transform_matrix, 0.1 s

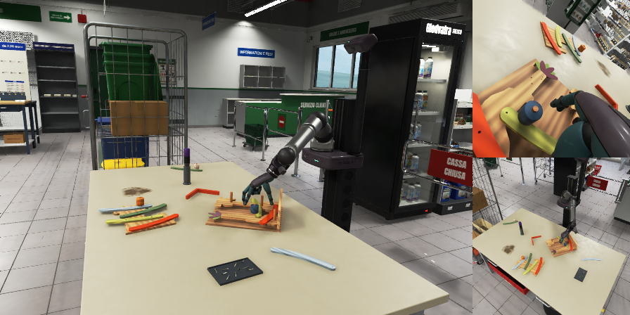R 679 390 67, 0 1 -100, 92 -40 0, 96, tips 15 -12 123, 24 105 125, 6 107 125, -10 40 66, -21 39 59. Base. Camera 1309 1610 573, -38 -90 -22, -92 38 3
matrix: 0.398 0.917 0.004 0.679 0.917 -0.398 0.013 0.390 0.014 -0.002 -1.000 0.067; gripper: 0.096; thumb: 0.015 -0.012 0.123; index: 0.024 0.105 0.125; middle: 0.006 0.107 0.125; ring: -0.010 0.040 0.066; little: -0.021 0.039 0.059
base: 0.000 0.000 0.000

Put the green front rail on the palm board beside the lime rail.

matrix: 0.398 0.917 -0.001 0.679 0.917 -0.398 0.012 0.385 0.010 -0.006 -1.000 0.072; thumb: 0.015 -0.012 0.122; index: 0.024 0.106 0.124; middle: 0.006 0.106 0.125
